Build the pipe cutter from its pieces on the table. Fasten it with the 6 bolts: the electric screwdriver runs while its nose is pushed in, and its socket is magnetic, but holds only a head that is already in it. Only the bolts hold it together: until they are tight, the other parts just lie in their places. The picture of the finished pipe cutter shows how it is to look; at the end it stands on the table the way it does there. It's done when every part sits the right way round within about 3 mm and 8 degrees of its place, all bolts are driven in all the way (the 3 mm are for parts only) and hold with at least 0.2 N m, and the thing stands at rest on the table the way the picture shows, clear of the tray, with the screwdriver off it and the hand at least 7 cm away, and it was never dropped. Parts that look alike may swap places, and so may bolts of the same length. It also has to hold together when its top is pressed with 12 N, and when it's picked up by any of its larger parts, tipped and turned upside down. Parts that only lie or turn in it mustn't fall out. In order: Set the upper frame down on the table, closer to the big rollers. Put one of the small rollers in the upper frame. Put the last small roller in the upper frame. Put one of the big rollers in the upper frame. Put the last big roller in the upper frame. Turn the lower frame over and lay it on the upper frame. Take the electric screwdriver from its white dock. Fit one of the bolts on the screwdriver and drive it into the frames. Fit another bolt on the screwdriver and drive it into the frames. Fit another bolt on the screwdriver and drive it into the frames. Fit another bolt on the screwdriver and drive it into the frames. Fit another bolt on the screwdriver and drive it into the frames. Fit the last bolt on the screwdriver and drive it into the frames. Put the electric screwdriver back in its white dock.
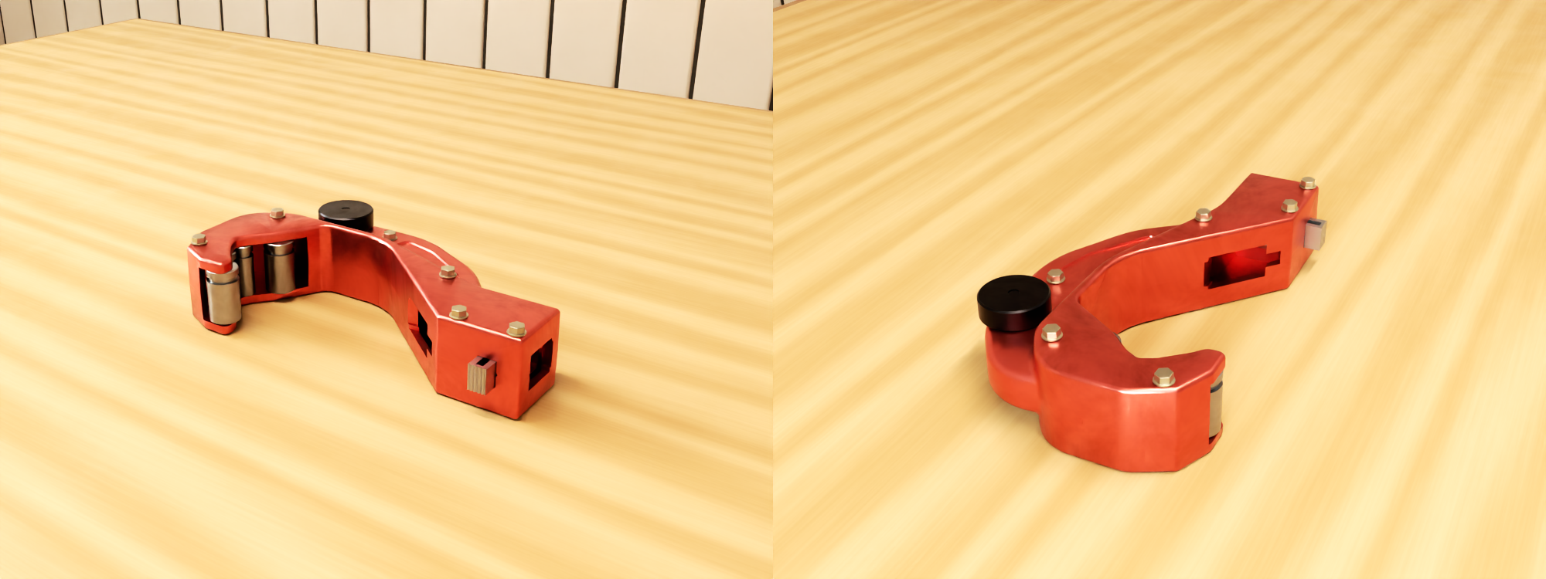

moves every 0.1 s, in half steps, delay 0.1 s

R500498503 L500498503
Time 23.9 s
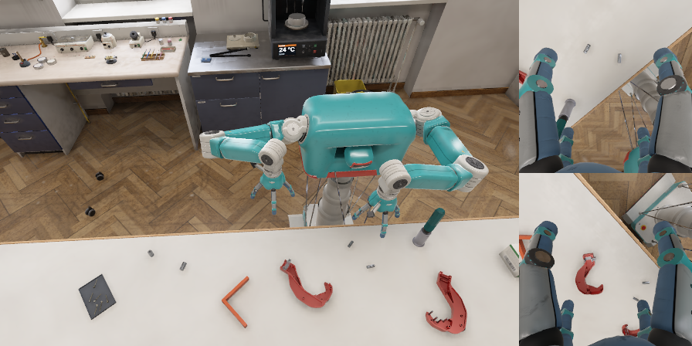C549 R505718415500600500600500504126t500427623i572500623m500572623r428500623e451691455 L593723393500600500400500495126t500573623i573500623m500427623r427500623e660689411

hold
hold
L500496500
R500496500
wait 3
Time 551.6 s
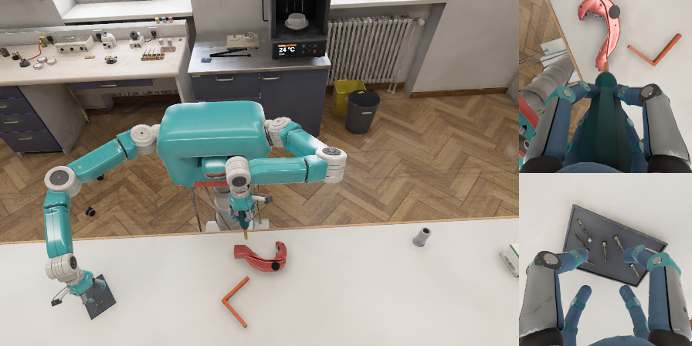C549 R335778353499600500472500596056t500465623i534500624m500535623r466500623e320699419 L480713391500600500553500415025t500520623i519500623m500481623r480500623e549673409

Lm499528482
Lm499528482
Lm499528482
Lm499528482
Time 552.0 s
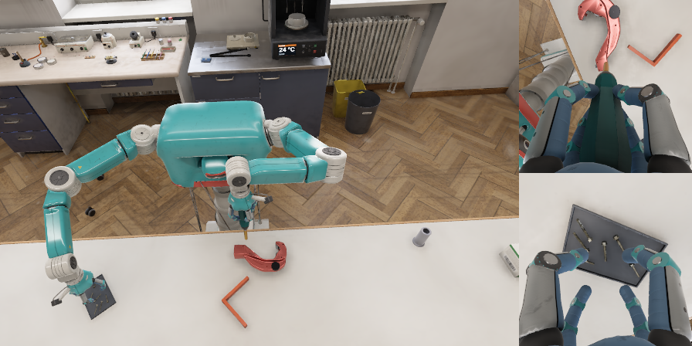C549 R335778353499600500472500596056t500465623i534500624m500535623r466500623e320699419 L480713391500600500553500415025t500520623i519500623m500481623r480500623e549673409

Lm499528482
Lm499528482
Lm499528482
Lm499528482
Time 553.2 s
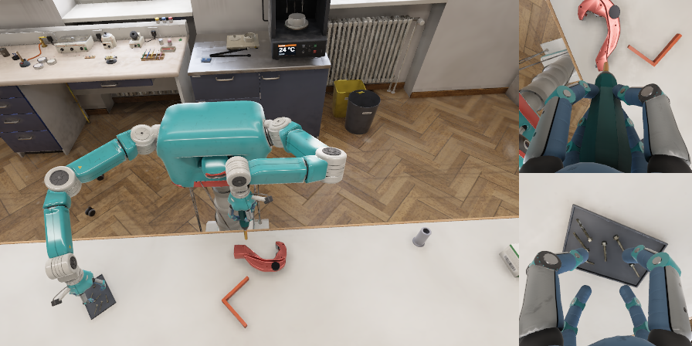C549 R335778353499600500472500596056t500465623i534500624m500535623r466500623e320699419 L480713391500600500553500415025t500520623i519500623m500481623r480500623e549673409

R500516500500494500500i493500500m500494500r506500500 Lm499528482
R499528501500490500500t500513500i487500500m500488500r512500500 Lm499528482
R499532501500488500500t500513500i487500500m500488500r512500500 Lm499528482
R501530501499492499500t500509500i494500500m500488500r512500500 Lm499528482
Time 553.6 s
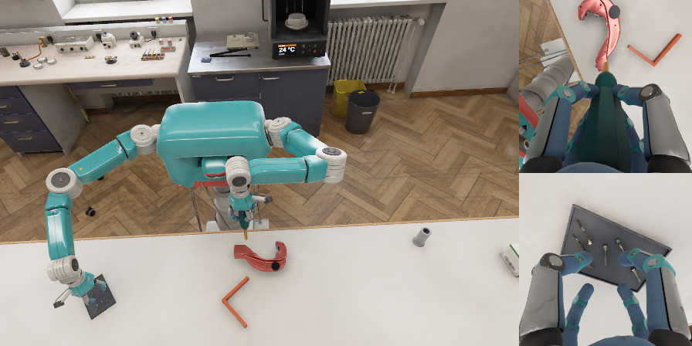C549 R334782353499600500468500595043t500472624i527500624m500529623r471500623e321701418 L480713391500600500553500415025t500520623i519500623m500481623r480500623e549673409

R501528501499496499500t500506500i494500500m500494500r506500500 Lm499528482
R500524503t500502499i496500499m500498499r502500499 Lm499528482
R500518503t500508497i487500495m500491496r509500496 Lm499528482
R499514501t500501500i499500500m500498500r502500500 Lm499528482
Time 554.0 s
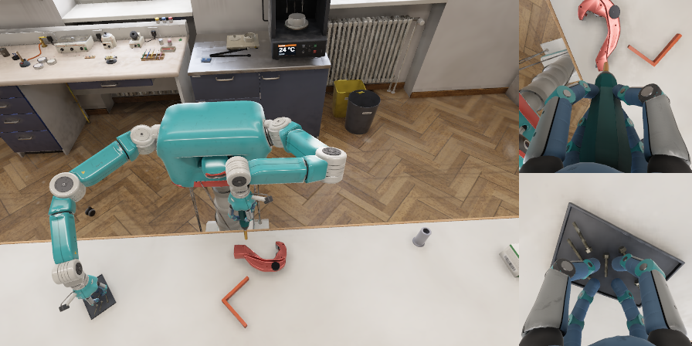C549 R335789353500600500464500593023t500482623i518500624m500519623r481500623e322705418 L480713391500600500553500415025t500520623i519500623m500481623r480500623e549673409

R499510501 Lm499528482
Lm499528482
Rt500496501i504500501r498500501 Lm499528482
Rm500502501 Lm499528482
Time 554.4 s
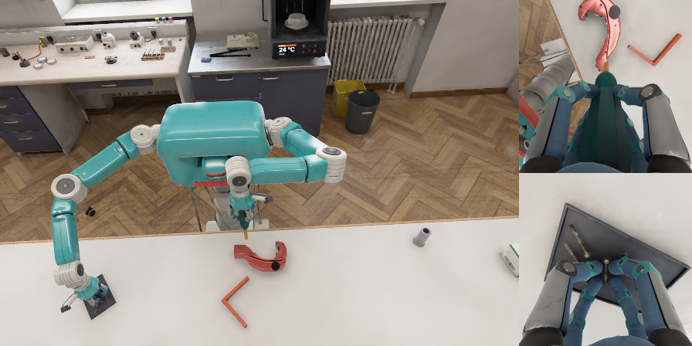C549 R335791352500600499464501593016t500486622i514500622m500515622r485500622e323707417 L480713391500600500553500415025t500520623i519500623m500481623r480500623e549673409

Rt500496501i504500501m500503501r497500501 Lm499528482
Lm499528482
Ri504500502m500503502 Lm499528482
R499504504t500497502m500503502r497500502 Lm499528482
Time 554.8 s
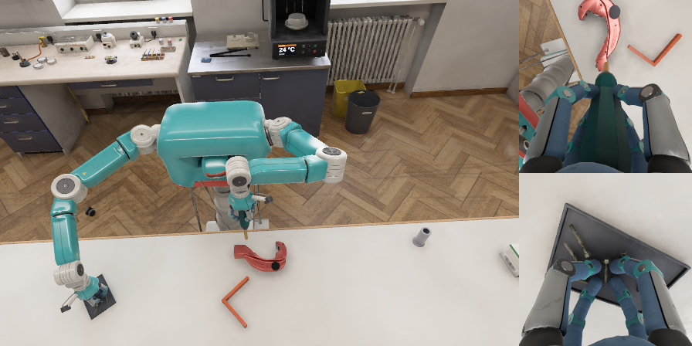C549 R335791352500600499464501593018t500484622i516500622m500515622r484500622e323707417 L480713391500600500553500415025t500520623i519500623m500481623r480500623e549673409

Rm500504502r497500502 Lm499528482
Rt500499501i502500501m500501501r499500501 Lm499528482r528499482
R499504504t500504501i496500501m500496501r504500501 Lm499528482r528499482
R499502507t500505500i496500500m500496500r505500500 Lm499528482r528499482
